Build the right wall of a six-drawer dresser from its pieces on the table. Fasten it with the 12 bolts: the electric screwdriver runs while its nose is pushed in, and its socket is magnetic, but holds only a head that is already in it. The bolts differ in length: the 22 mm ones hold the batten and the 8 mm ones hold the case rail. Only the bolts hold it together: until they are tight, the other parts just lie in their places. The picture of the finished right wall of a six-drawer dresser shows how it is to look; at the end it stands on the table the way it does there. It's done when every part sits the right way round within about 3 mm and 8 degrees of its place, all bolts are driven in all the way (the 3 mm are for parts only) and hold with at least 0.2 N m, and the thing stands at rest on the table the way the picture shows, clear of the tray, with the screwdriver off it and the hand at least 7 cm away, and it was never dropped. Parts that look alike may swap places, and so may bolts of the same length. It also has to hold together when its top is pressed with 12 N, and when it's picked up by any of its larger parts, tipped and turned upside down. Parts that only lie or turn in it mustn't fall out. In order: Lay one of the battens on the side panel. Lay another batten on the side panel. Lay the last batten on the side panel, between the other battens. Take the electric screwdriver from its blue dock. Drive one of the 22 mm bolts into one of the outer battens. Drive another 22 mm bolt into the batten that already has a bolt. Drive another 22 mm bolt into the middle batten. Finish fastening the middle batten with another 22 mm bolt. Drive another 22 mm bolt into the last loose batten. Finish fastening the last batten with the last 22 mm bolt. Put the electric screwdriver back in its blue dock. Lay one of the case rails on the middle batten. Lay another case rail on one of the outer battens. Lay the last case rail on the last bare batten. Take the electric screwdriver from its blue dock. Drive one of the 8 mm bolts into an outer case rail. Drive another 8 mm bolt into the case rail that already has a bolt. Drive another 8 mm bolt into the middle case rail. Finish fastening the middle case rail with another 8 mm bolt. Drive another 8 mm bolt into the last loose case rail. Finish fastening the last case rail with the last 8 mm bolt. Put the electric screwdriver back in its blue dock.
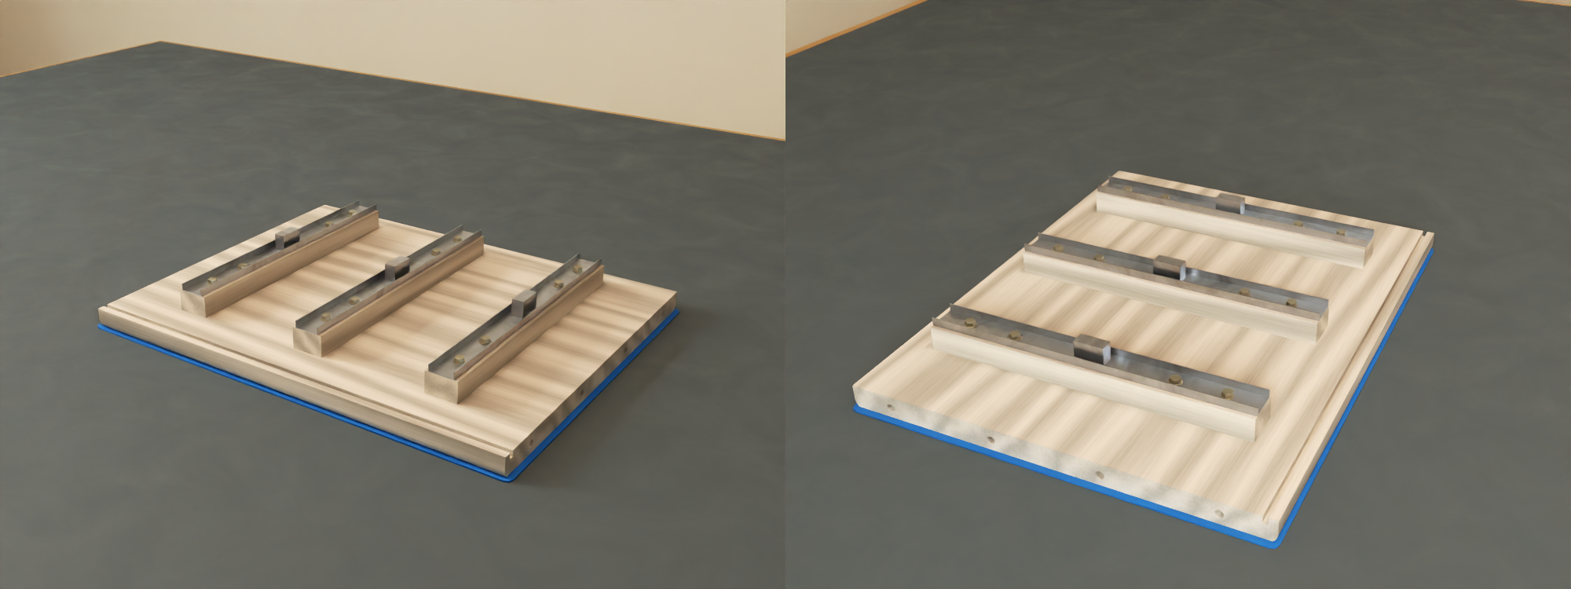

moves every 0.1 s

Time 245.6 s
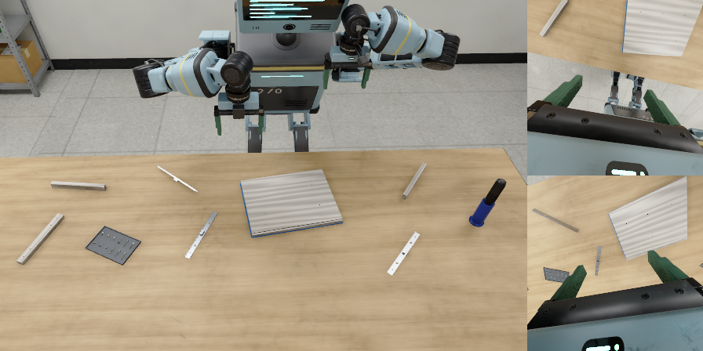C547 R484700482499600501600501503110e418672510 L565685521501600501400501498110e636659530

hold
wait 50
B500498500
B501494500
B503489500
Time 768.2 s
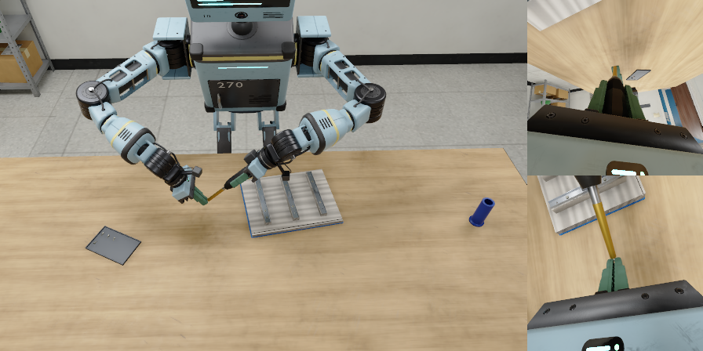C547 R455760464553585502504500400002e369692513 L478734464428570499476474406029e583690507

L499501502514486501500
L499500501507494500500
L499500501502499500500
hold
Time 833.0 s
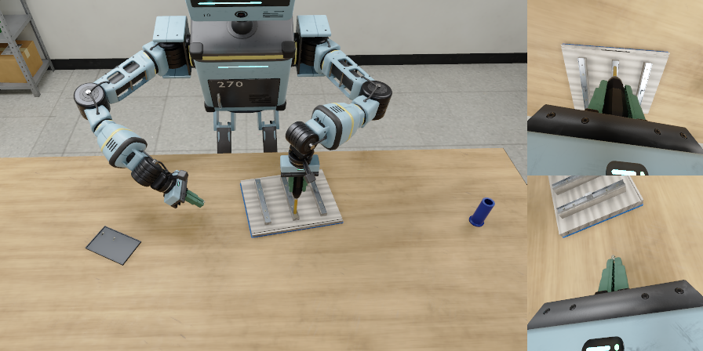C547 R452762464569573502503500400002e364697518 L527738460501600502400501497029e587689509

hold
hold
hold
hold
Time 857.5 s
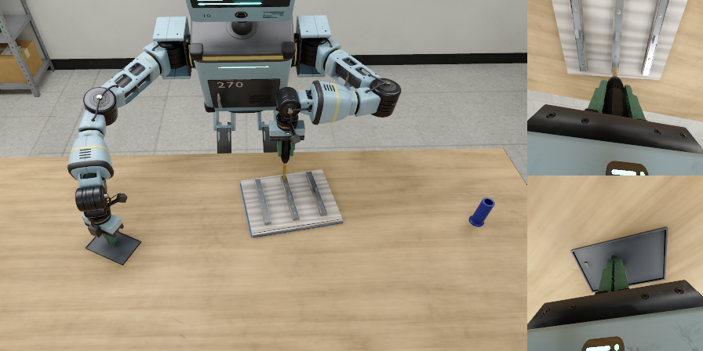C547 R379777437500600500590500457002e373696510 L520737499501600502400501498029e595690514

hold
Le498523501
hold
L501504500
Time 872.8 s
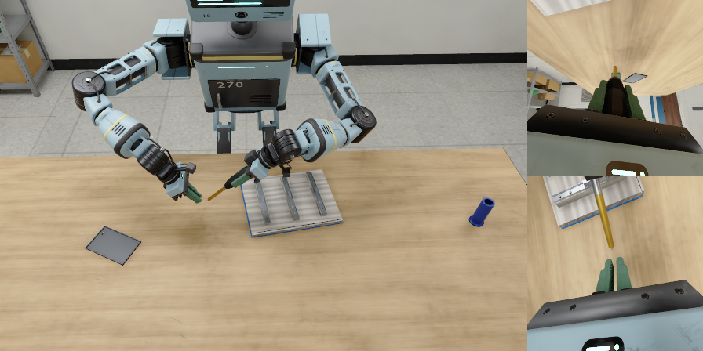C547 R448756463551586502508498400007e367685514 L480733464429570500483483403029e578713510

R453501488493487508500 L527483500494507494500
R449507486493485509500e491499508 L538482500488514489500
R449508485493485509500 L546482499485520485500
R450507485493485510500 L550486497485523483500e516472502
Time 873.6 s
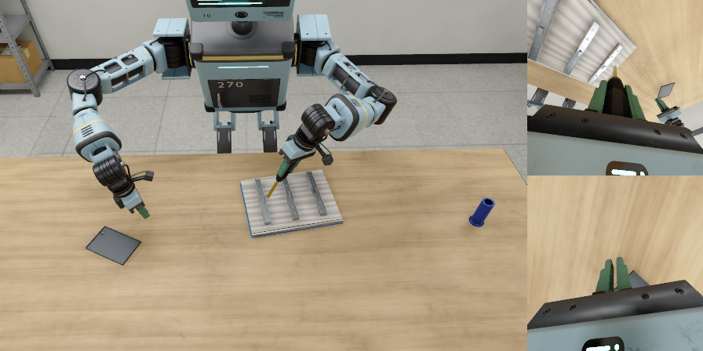C547 R405762451526597502553488416007e362685519 L519722463465594502423473442029e592696512

R450507486496484510500e502500498 L552498498492528482500
R451507483496483510500 L555500498494529482500e513485508
R454506482497483510500 L554504499496528483500
R453508482497484510500 L549505500497525486500
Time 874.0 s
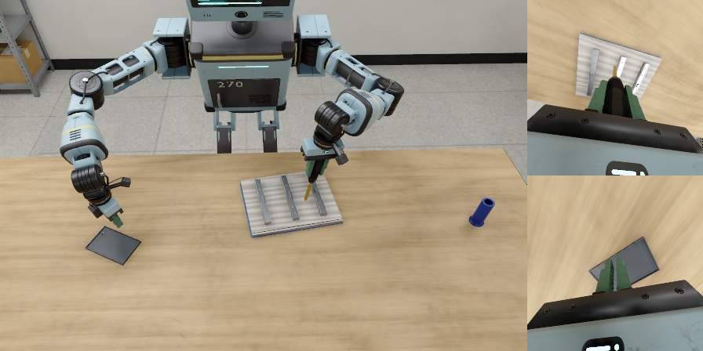C547 R384765445512599502574493433007e363686517 L542723462491600503402491481029e597690516

R457508484498485509500 L537507501499519489500
R461506486498486508500 L525508501499512492500
R471506490499489506500 L512507500499506495500
R480508494499493504500 L505503500500503498500
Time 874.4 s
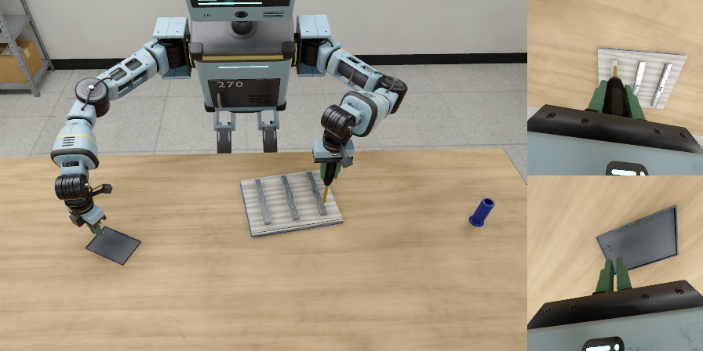C547 R369768439501600501585499447007e368690513 L551726463501600502400501497029e600690518

R490508497499497503500
hold
R500501500500500500500
hold
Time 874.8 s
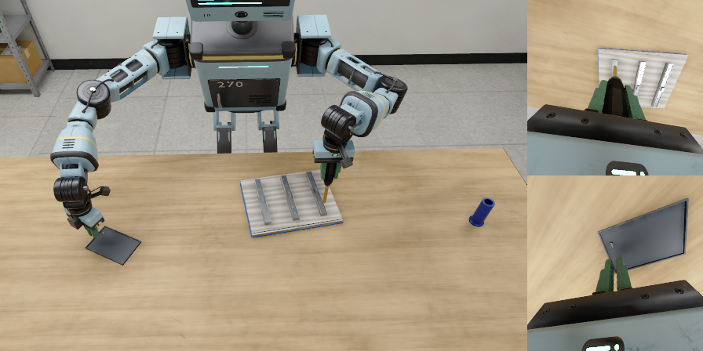C547 R367770439500600500586500449007e369691513 L551726463501600502400501498029e600690518

hold
hold
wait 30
R501502501500498500500 L500502501
R505509506500494500500 L500509504
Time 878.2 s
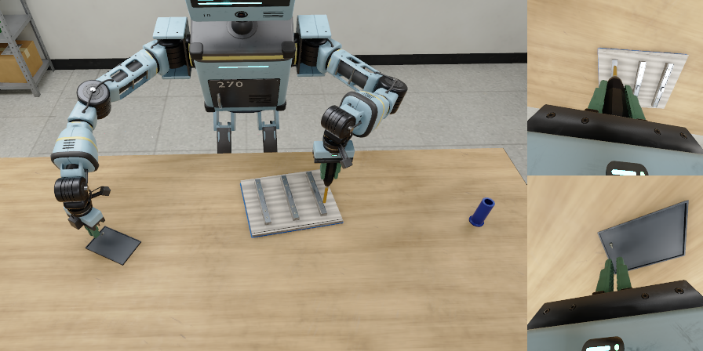C547 R367771439500600500587500451007e369691513 L551727463501600502400501498029e600690518

R507515509500493500500 L499515506
R504515507500494500500 L499515506
R501512504500496500500 L500512504
R501510502500498500500 L500511502e503501502
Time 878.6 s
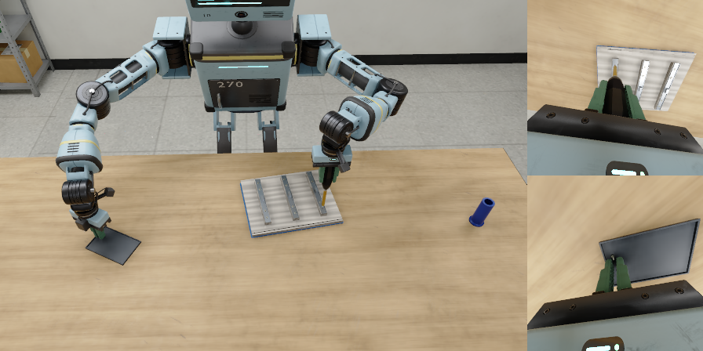C547 R369777442500600501591500458007e367693514 L551733465501600502400501498029e602693520

R501508501 L500508501
L500504500
L499502499
L499503499
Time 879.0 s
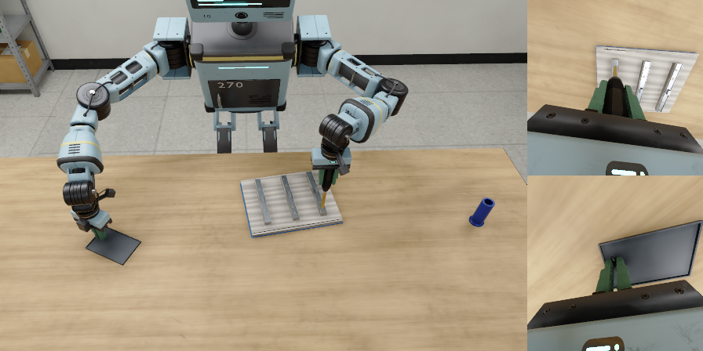C547 R369777442500600501591500458007e367694514 L551736465501600502400501498029e602694520

L500503500
hold
L500502500
R500503500500500500493
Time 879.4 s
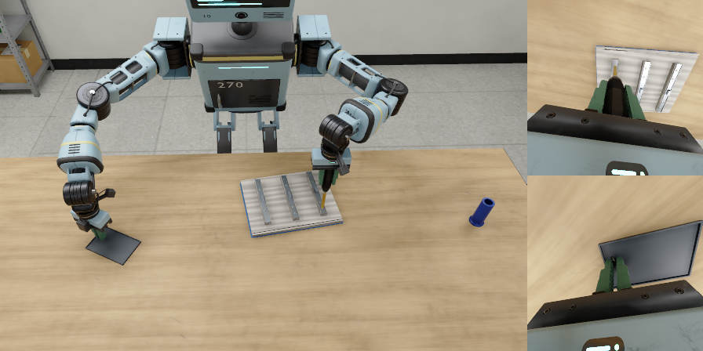C547 R369777442500600500591500458005e367694514 L551736465501600502400501498029e602694520

hold
hold
hold
hold
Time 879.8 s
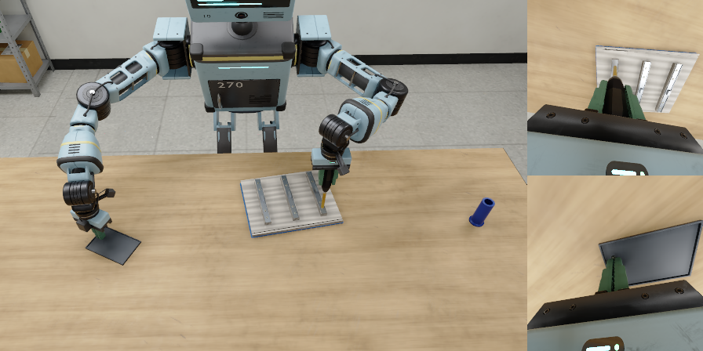C547 R369777442500600500591500458002e367694514 L551736465501600502400501498029e602694520

hold
hold
hold
hold
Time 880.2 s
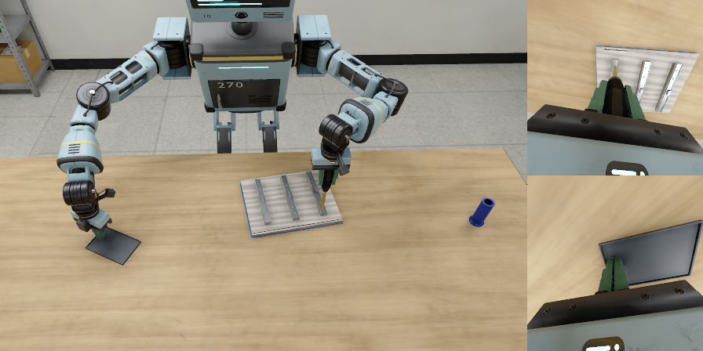C547 R369777442500600500591500458002e367694514 L551736465501600502400501498029e602694520

hold
hold
hold
hold
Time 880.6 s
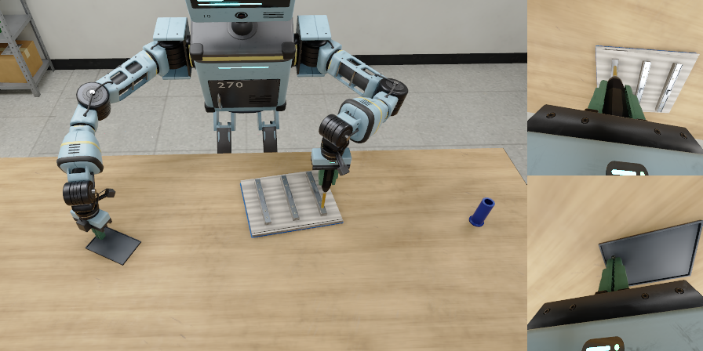C547 R369777442500600500591500458002e367694514 L551736465501600502400501498029e602694520

hold
hold
hold
hold
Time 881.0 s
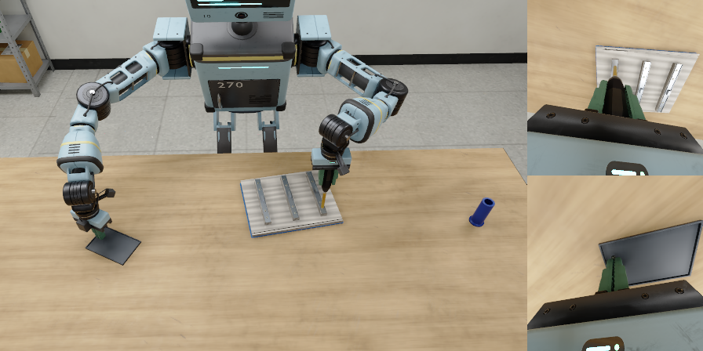C547 R369777442500600500591500458002e367694514 L551736465501600502400501498029e602694520

hold
hold
hold
hold
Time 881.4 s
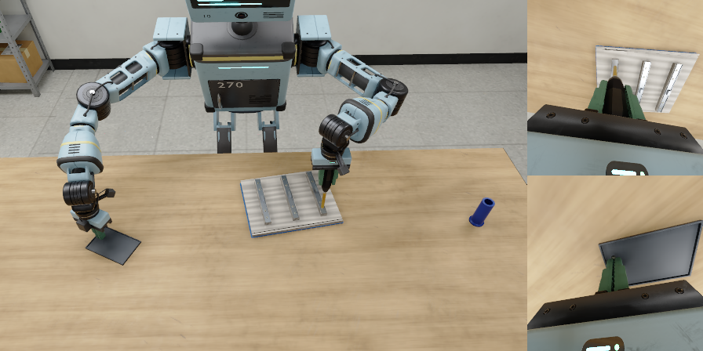C547 R369777442500600500591500458002e367694514 L551736465501600502400501498029e602694520

hold
L500503500
L501504500
L501505500
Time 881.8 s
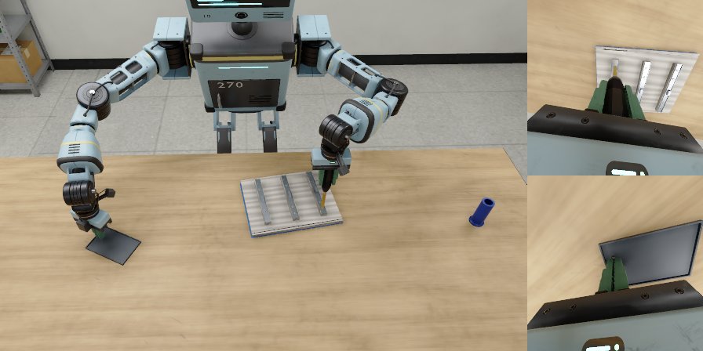C547 R369777442500600500591500458002e367694514 L551736465501600502400501498029e602694520

L501505498
hold
L501504499
hold
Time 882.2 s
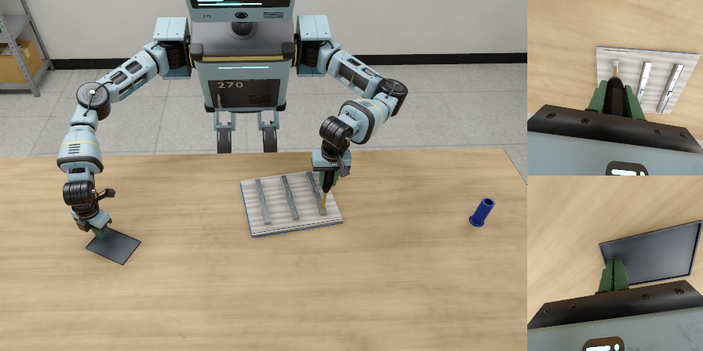C547 R369777442500600500591500458002e367694514 L551737465501600502400501498029e602694520

L501502501
L501502502
L500502502
hold
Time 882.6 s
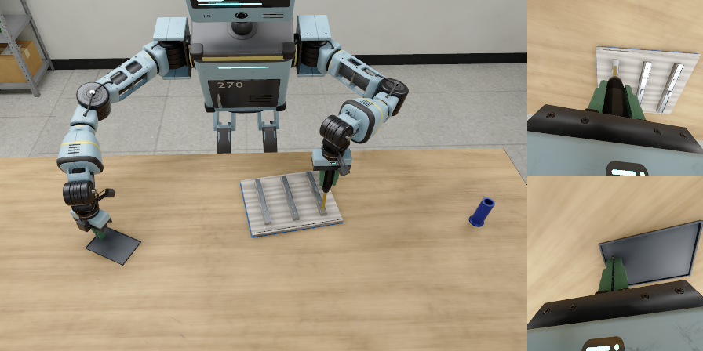C547 R369777442500600500591500458002e367694514 L551737465501600501400501498029e603695521

L499502501
L498501500
L498502498
L499502497
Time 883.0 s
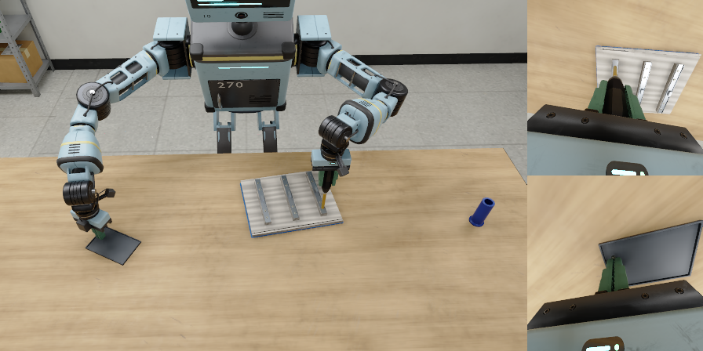C547 R369777442500600500591500458002e367694514 L551737465501600502400501498029e602694520

L501502498
hold
L501502500
L501502501
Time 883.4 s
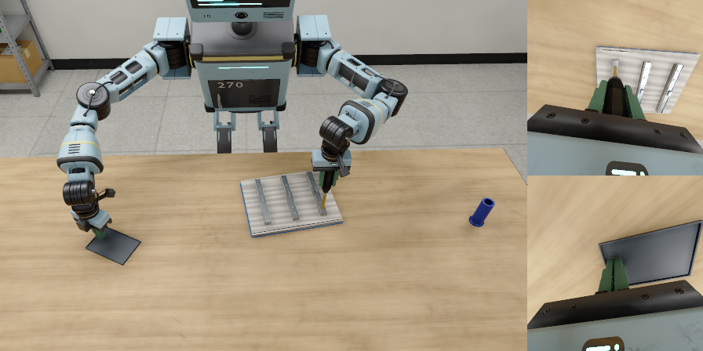C547 R369777442500600500591500458002e367694514 L551737465501600502400501498029e602695520

hold
hold
hold
hold
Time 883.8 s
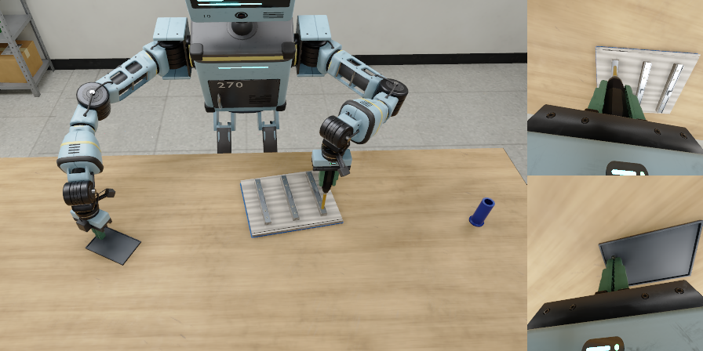C547 R369777442500600500591500458002e367694514 L551737465501600502400501498029e603695521

hold
hold
hold
hold
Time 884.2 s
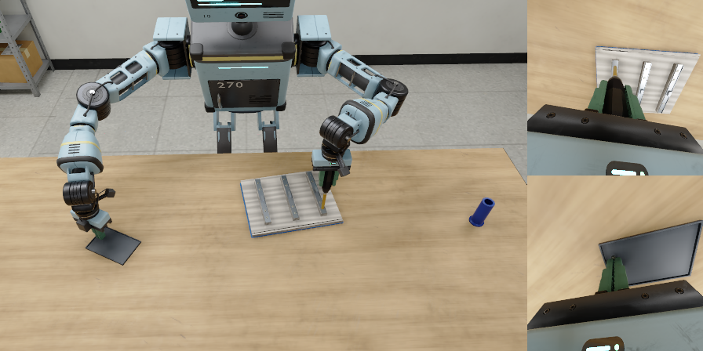C547 R369777442500600500591500458002e367694514 L551737465501600502400501498029e603695521

hold
hold
hold
hold
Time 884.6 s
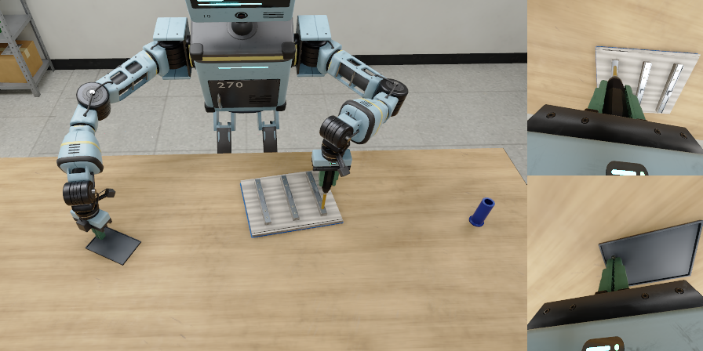C547 R369777442500600500591500458002e367694514 L551737465501600502400501498029e603695521

hold
hold
hold
hold
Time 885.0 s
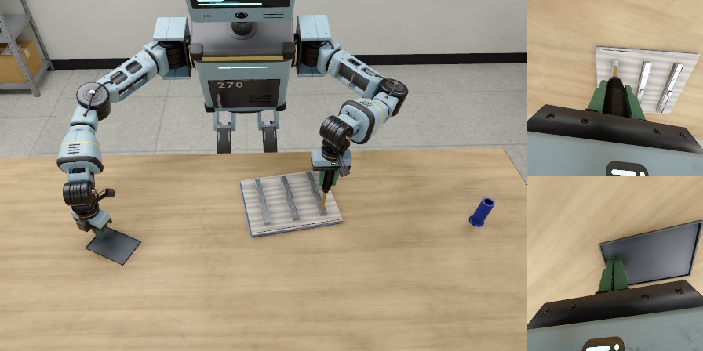C547 R369777442500600500591500458002e367694514 L551737465501600502400501498029e603695521

hold
hold
hold
hold
